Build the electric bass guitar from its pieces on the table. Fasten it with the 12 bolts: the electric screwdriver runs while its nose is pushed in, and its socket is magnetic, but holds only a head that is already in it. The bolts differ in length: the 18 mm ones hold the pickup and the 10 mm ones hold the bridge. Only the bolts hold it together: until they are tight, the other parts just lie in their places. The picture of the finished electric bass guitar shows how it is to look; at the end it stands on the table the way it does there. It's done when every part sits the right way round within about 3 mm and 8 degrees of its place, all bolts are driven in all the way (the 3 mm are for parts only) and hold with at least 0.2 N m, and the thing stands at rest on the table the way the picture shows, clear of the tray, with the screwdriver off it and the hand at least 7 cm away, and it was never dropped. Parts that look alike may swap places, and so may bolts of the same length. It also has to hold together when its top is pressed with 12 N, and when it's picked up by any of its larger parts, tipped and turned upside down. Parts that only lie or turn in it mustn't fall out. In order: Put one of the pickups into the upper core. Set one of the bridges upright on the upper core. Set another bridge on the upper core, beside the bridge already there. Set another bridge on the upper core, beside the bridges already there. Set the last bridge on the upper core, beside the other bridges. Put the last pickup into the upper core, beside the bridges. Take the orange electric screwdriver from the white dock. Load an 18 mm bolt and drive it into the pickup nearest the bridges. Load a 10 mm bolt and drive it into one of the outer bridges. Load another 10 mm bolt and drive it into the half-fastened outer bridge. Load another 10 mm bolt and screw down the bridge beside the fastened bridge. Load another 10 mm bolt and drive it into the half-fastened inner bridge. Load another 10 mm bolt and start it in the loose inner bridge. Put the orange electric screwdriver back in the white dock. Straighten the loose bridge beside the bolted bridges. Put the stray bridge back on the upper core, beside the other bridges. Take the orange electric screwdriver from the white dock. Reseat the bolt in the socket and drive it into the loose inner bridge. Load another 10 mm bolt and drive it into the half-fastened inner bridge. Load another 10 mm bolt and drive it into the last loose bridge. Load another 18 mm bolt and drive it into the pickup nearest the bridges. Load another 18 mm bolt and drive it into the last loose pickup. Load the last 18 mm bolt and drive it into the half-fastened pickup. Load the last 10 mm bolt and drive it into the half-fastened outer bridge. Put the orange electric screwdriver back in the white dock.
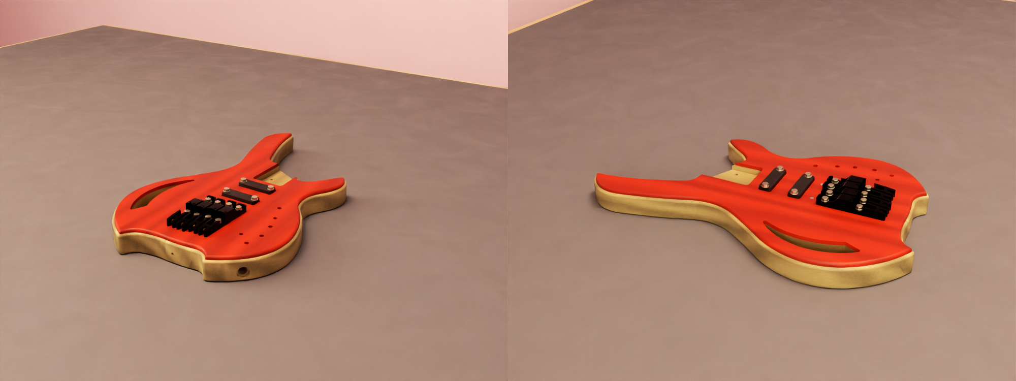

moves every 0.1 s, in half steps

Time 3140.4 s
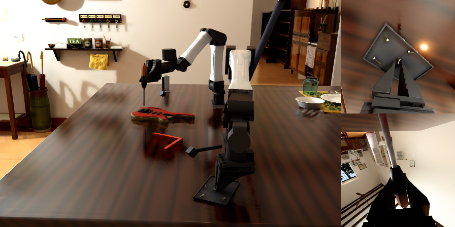C517 R467588657428505431569506428027 L539628468496600497492503600014

hold
L498500503
L500494507
L499486512
L498478510
L497474508
L495476504
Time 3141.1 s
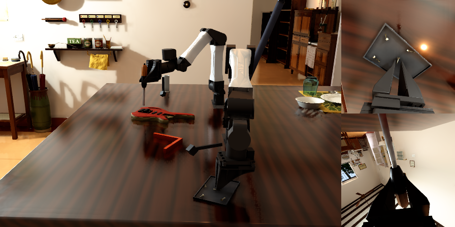C517 R467588657428505431569506428027 L539626469496600497492503600014

hold
L495488504
hold
hold
hold
hold
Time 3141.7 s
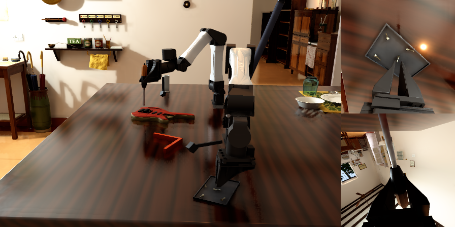C517 R467588657428505431569506428027 L539625469496600498492502600014

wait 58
L497498501
L498504496
L497512493
L500518493
L501522496
L502520494
